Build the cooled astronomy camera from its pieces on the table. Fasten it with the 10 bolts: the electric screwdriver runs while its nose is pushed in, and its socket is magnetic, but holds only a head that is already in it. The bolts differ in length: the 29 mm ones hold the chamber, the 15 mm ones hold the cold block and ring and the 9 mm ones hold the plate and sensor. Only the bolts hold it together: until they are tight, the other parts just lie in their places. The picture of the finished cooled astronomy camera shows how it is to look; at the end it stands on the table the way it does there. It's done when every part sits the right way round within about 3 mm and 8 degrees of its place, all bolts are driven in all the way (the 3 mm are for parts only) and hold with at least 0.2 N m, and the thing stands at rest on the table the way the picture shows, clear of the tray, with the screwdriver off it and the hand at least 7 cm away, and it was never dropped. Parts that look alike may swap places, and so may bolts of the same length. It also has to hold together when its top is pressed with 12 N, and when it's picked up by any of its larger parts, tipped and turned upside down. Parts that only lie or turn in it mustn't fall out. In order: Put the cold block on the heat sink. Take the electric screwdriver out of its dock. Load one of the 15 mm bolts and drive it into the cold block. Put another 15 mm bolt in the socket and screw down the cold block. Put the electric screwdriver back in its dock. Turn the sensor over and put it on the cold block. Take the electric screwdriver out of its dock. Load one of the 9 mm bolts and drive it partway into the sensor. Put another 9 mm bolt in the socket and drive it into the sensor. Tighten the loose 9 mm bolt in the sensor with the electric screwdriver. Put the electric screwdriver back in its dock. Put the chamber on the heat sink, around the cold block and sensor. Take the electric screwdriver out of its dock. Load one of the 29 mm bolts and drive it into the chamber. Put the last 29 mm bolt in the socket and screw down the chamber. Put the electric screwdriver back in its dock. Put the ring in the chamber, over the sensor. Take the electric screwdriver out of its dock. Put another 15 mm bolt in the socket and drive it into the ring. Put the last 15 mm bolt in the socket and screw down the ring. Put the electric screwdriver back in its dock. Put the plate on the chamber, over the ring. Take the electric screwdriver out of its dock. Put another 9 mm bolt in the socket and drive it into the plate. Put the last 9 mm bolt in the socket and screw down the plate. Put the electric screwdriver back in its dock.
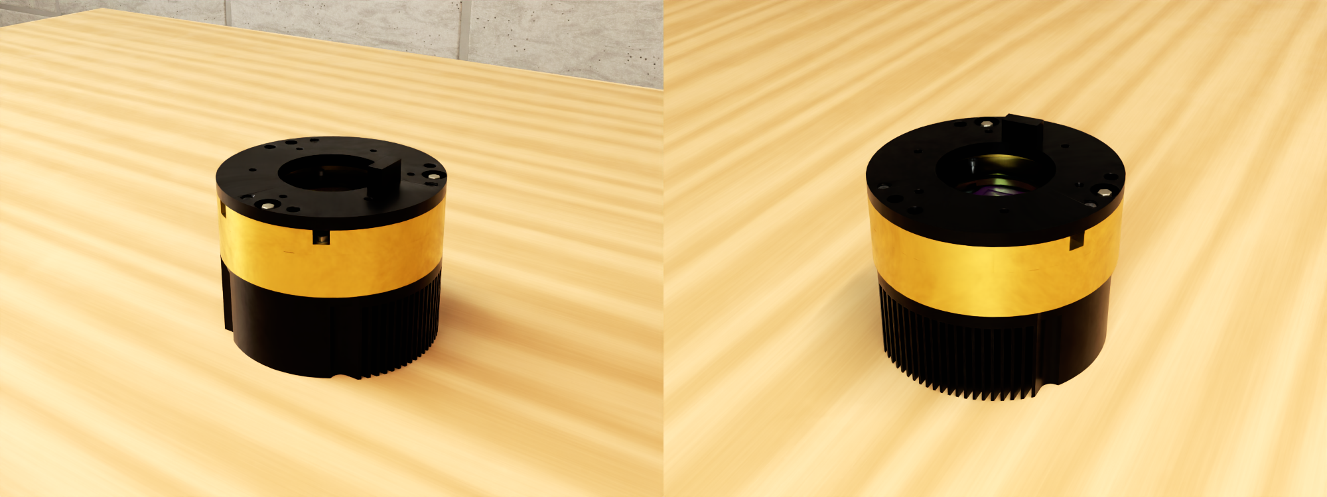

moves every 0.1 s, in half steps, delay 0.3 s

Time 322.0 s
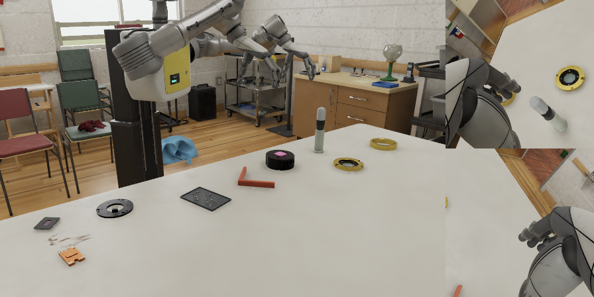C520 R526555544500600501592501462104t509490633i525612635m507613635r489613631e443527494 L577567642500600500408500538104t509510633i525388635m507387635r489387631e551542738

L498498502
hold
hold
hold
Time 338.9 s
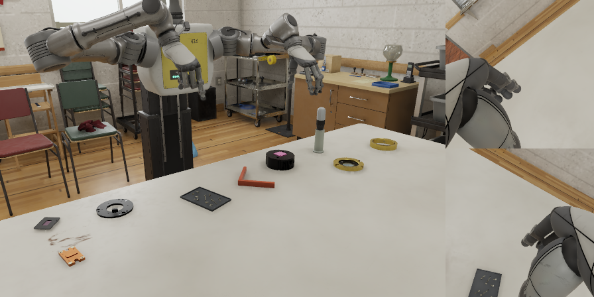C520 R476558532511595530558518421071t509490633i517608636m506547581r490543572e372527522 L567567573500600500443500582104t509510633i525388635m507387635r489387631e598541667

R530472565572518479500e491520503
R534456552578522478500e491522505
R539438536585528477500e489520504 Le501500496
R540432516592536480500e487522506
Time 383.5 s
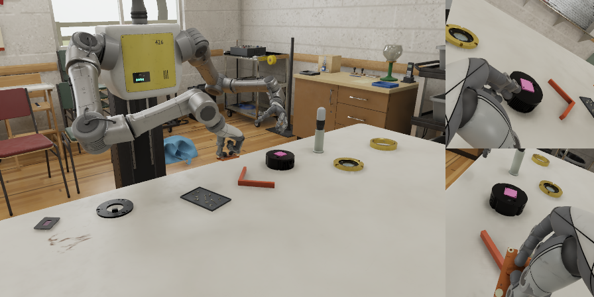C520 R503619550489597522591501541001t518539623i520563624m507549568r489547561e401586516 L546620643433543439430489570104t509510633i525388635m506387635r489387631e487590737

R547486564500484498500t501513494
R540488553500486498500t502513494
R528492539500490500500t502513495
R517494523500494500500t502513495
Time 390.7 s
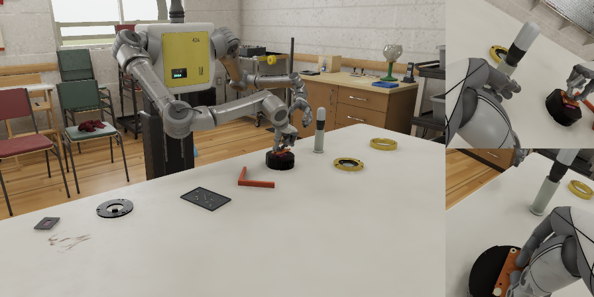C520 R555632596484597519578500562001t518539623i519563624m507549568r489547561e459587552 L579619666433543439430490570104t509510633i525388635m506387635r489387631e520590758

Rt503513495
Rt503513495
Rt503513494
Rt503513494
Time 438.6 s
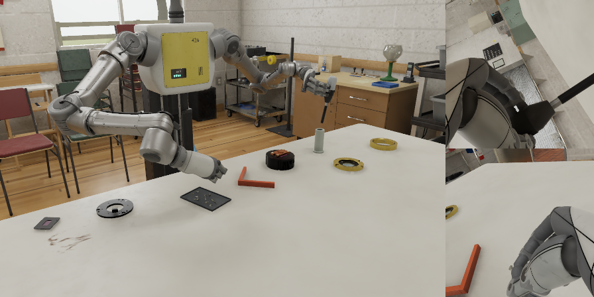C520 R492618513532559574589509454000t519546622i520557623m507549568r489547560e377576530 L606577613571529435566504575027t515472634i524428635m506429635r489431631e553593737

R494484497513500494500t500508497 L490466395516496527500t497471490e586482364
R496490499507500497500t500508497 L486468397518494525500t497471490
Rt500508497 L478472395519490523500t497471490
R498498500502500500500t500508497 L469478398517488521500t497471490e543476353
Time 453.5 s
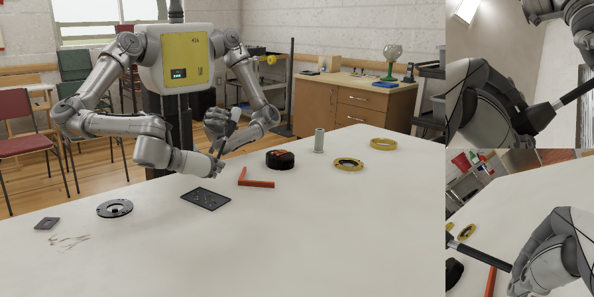C520 R491612511535545582589511456000t519546622i520557624m507547572r489545564e379577530 L503586533565487425564562544027t515473634i525429635m507430635r490430632e545613647

Lt500470490r500504499
L501496504t500470490
L501496504t500470490
Lt500470490
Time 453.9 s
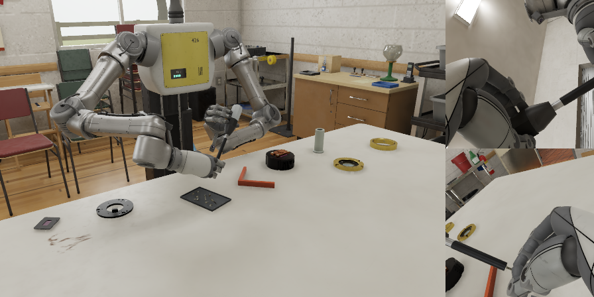C520 R491612511535545582589511456000t519546622i520556624m507547573r489545565e379577530 L504585534565487425564562544027t515473634i525429635m507430635r490430631e546613648

Lt500470490
Lt500470490
Lt500470490
Lt500470490
Lt500470490
Lt500470490
Lt500470490
Lt500470490
Lt500470490
Lt501469490r499505499
Lt501469490
Lt501470490
Lt501469490
Lt501469490r500505498
Lt501469489
Lt501469489
Lt501469489
Lt501469489
Lt501470490
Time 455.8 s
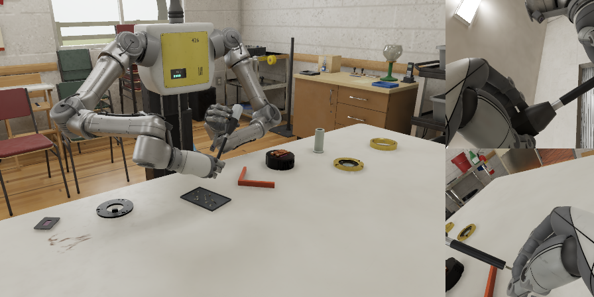C520 R491612511535545582589511456000t519546622i520556624m507547573r489545565e379577530 L504585534565487425564562544027t515473634i525429635m507430635r489430631e546613648

Lt501470490
Lt501470490
Rr500500501 L501496504t501469489
Rt499500500i500500499m500500502r500499502 L505494509500502500500t501469489
Rt499496500i499503499r500499505 L511492518500504498500t501469489e527488508
Rt499493500i499505500m500500502r500499505 L525492532501508494500t501470490r500504499
Ri499505500m500500502r500499504 L537496546504512488500t501470490
Rm500500502r500500502 L551500563506516485500t501469490
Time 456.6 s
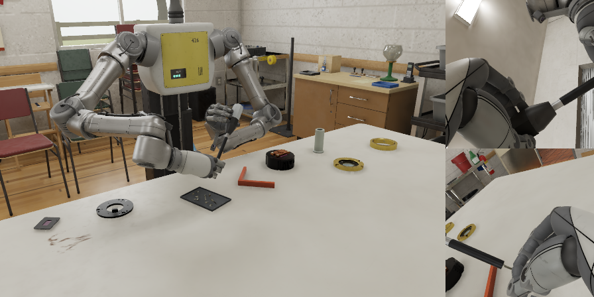C520 R491612511535545582589511456000t519546622i520557624m507547574r489544566e379577530 L505584535564487424565562544027t515473634i525429635m507430635r489430631e547613649

R503498507m500500502 L559504574511518483500t501469489
R510502512500498500500m500500502 L567504579515516480500t501469489
R523508522500492500500m500500502 L570506582519512479500t501469489e597414592
R541516537500486500500m500500502 L570508582523506479500t501469489
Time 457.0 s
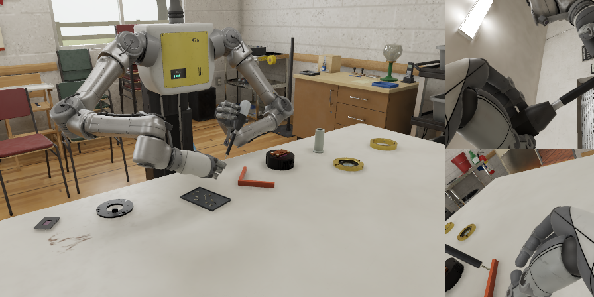C520 R491612511535545582589511456000t518539622i519562623m507547577r489543571e379577530 L513584546555485418574554540027t515473634i525429635m507430635r489430631e561607658

R557522551500482500500m500500502e564516494 L567508579525500480500t501469490
R569526561500480498500 L564506581527492480500t501470490
R575528566500478498500 L562504580529484480500t501470489e531430588
R578530569502476500500 L560504580531478481500t501469489
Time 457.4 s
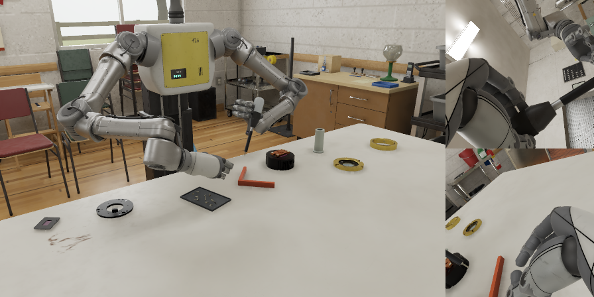C520 R498615517529545585592511463000t518539622i519563624m507547579r489544571e384579530 L527587562547491412584536541027t515473634i525429635m507429635r489430631e580591679

R577528566500476500500 L557506576529474480500t501469489
R569528561500478500500 L551514565525472484500t501470490e509464544
R559524552500482500500 L541518549520474487500t501470490m499509496r500505498
R545516537500488500500 L525522532514482490500t501470490
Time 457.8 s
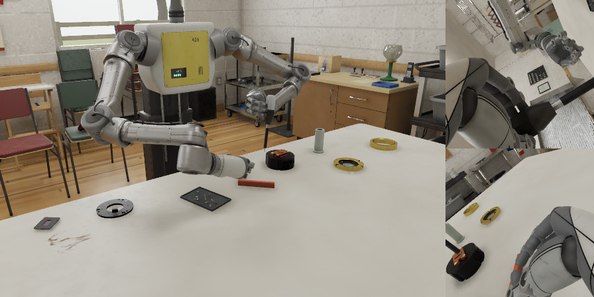C520 R515622533513543589598510481000t518539622i519563624m507547580r489544571e407585531 L542589581558504419581510558027t515473634i525429635m507429635r489430632e588573701

R529508525498492500500 L511522518509488493500t501470490
R512504514498496500500 L503518509t501470490r500504499
R501500504 L498512502t501470490
Lt501470490
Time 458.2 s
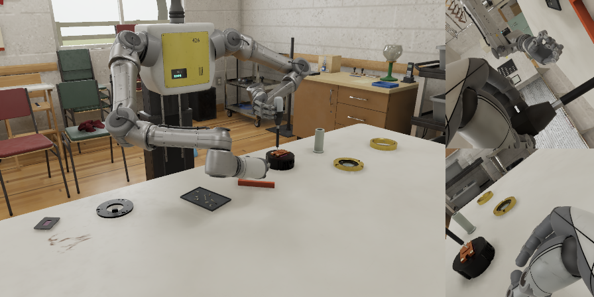C520 R525626541503543590599511492000t518539622i519563624m507547580r489544571e420587533 L550594589569508428572497569027t515473634i525429635m506430635r489430631e588570706

Lt501470490
Lt501470490
Lt501470490
Lt501470490
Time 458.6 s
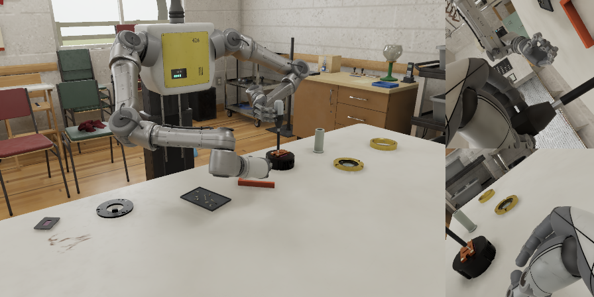C520 R526627542503543590599511492000t518539622i519563624m507547580r489544571e421587533 L550596589570509429572497570027t515473634i525429635m506429635r489430631e587572706

Lt501470490
Lt501470490
Lt501470490
Lt501470490
Lt501470490
Lt501470490
Lt501470490
Lt501470490
Lt501470490
Lt501470490
Lt501470490
Lt501470490
Lt501470490
Lt501470490
Lt501470490
Lt501470490
Lt501470490
Lt501470490
Lt501470490m500508497
Lt501470490
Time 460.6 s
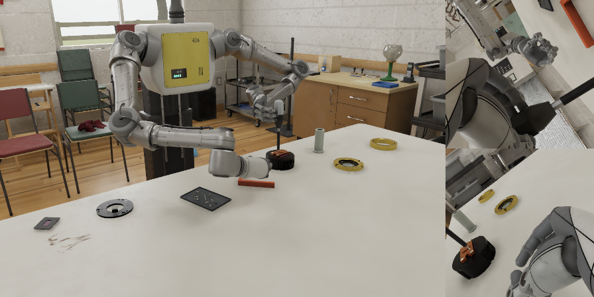C520 R526627541503543590599511492000t518539622i519563624m507547580r489544571e421587533 L550596589570509429572497570027t515473634i525429635m506429635r489430631e587572706

Lt501470490
Lt501470490
Lt501470490
Lt501470490
Lt501470490
Lt501470490
L498500500502500500500t501470490
L498500498506500501500t501470490
L497500495506500501500t501470490
L496498497504500501500t501470490
Lt501470490
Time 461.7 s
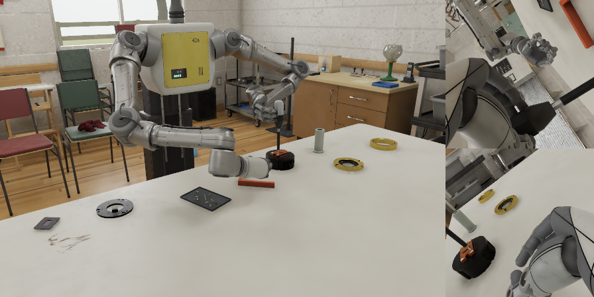C520 R526627542503543590599511492000t518539622i519563624m507547580r489544571e421587533 L550596589570510429572496570027t515473634i525429635m507429635r489430631e588571705

Lt501470490
Lt501470490
Lt501470490
Lt501470490
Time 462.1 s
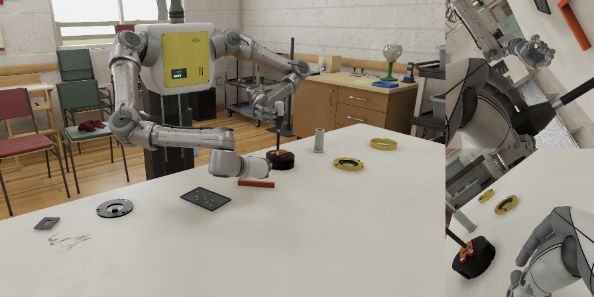C520 R526627541503543590599511492000t518539622i519563624m507547580r489544571e421587533 L550596588570512429572495570027t515473634i525429635m507429635r489430631e588571704

Lt501470490
Lt501470490
Lt501470490
Lt501470490
Lt501470490
Lt501470490r501504499
Lt501470490
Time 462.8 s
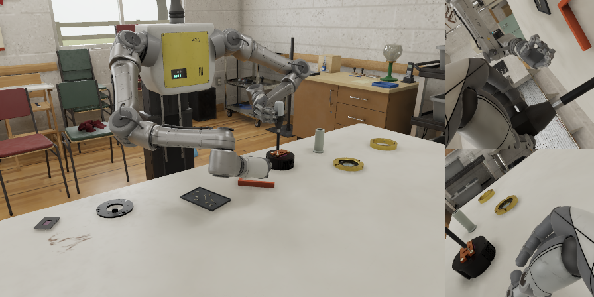C520 R526627541503543590599511492000t518539622i519563624m507547580r489544571e421587533 L550596588570512429572495570027t515473634i525429635m507429635r489430631e588571704

Lt501470490
Lt501470490
Lt501470490
Lt501470490
Lt501470490
Lt501470490
Lt502470490
Lt502470490
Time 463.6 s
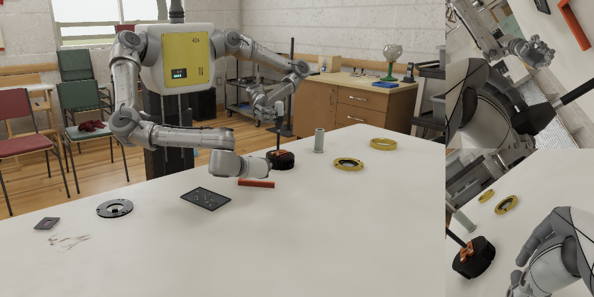C520 R526627541503543590599511492000t518539622i519563624m507547580r489544571e421587533 L550596588570512429572495570027t515473634i525429635m507429635r490430631e588571704

Lt502470490
Lt502470490
Lt502470490
Lt502470490
Lt502470490
Lt502470490
Lt502470490
Lt502470490
Lt502470490
Lt502470490
Lt502470490
Lt502470490
